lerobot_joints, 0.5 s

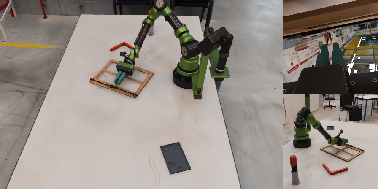R joints 58 59 48 124 61 41 8, 401 100 58, 40 87 -30, -91 42 1, 11. Camera 219 1229 1043, 3 -72 -69, -100 -4 -1
{"j1.pos": 58.4, "j2.pos": 59.1, "j3.pos": 47.5, "j4.pos": 124.1, "j5.pos": 60.6, "j6.pos": 41.0, "j7.pos": 8.2, "grip.pos": 12}

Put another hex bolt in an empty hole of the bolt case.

{"j1.pos": 48.5, "j2.pos": 43.8, "j3.pos": 48.6, "j4.pos": 131.7, "j5.pos": 69.3, "j6.pos": 38.2, "j7.pos": 0.8, "grip.pos": 23}
